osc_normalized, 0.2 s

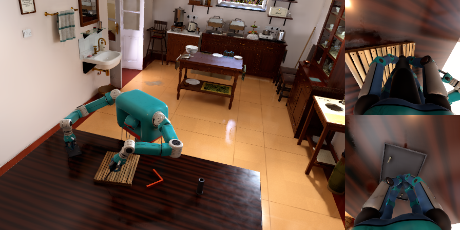R 540 -195 798, -5 11 -99, 72 -69 -11, 0, tips 0 -6 125, 6 0 124, 0 5 123, -6 0 123. L 507 300 906, 31 -40 -86, 94 -2 34, 22, tips 0 19 123, 19 0 122, 0 -16 122, -16 0 122. Base. Camera 1261 1415 2069, -66 -57 -49, -69 72 8

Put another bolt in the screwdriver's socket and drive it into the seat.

[-0.003, -0.015, 0.012, 0.069, -0.046, 0.480, 1.00, 0.000, 0.000, 0.000, 0.000, 0.000, 0.000, 0.000, 0.000, 0.000, 0.000, 0.000, 0.000, 0.003, 0.000, 0.054, 0.000, 0.000, 0.000, 0.88, 0.000, 0.000, 0.000, 0.000, 0.000, 0.000, 0.000, 0.000, 0.000, 0.000, 0.000, 0.000, 0.000, 0.000, 0.000]
